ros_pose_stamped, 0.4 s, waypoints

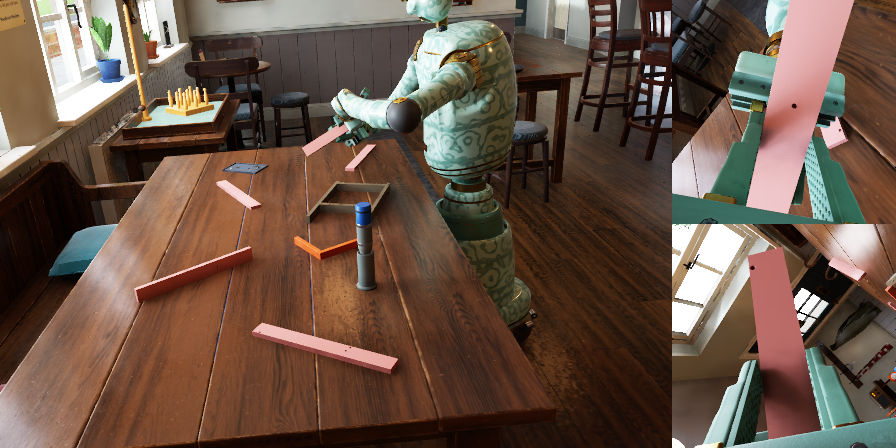R 468 9 162, 69 73 3, -46 47 -75, 34. L 423 23 198, -8 -86 -50, -46 47 -75, 34. Base. Camera 568 2024 683, -4 -92 -39, -100 7 -6
right_pose: {position: {x: 0.4681, y: 0.0088, z: 0.1616}, orientation: {x: -0.514, y: 0.468, z: -0.013, w: 0.719}}
right_gripper: {position: 0.0340}
left_pose: {position: {x: 0.4234, y: 0.0226, z: 0.1979}, orientation: {x: 0.186, y: -0.845, z: 0.478, w: 0.153}}
left_gripper: {position: 0.0339}
base: {forward: 0.0000, left: 0.0000, turn_left: 0.000}

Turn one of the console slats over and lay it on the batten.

right_pose: {position: {x: 0.4686, y: 0.0088, z: 0.1621}, orientation: {x: -0.514, y: 0.467, z: -0.014, w: 0.719}}
right_gripper: {position: 0.0520}
left_pose: {position: {x: 0.4233, y: 0.0224, z: 0.1982}, orientation: {x: 0.186, y: -0.844, z: 0.479, w: 0.153}}
left_gripper: {position: 0.0239}
base: {forward: 0.0002, left: 0.0001, turn_left: 0.000}
